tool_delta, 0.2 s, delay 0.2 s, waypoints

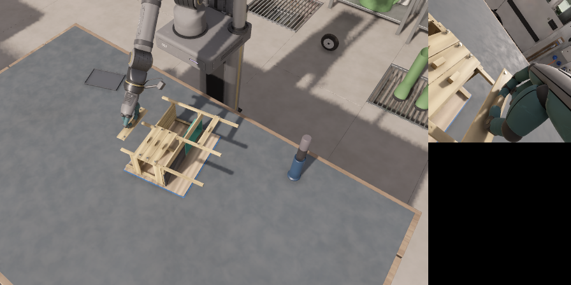R -262 973 792, -3 100 -1, -45 -2 -89, 6, tips 15 27 90, 15 53 91, 5 38 53. Base. Camera 1138, 1 81 59, 100 -1 0

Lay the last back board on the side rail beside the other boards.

R520503497500501500494t501504498i500497499m500500500 B500499500
